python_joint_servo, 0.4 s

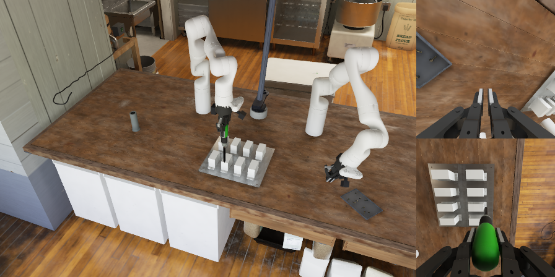R joints 23 39 -19 61 11 82 50, 539 -30 266, 0 1 -100, 100 -2 0, 34. L joints -24 46 1 84 -14 69 16, 500 450 94, -18 -32 -93, 30 -92 26, 8. Camera 1689 368 1190, -72 -30 -62, -36 93 -3
right.servo_j([0.400, 0.675, -0.323, 1.059, 0.193, 1.435, 0.866])
right.gripper.move(0.034)
left.servo_j([-0.411, 0.797, 0.013, 1.461, -0.248, 1.209, 0.274])
left.gripper.move(0.008)

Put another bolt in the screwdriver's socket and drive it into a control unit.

right.servo_j([0.393, 0.698, -0.318, 1.166, 0.206, 1.304, 0.854])
right.gripper.move(0.025)
left.servo_j([-0.330, 0.778, 0.167, 1.476, -0.298, 1.147, -0.127])
left.gripper.move(0.009)
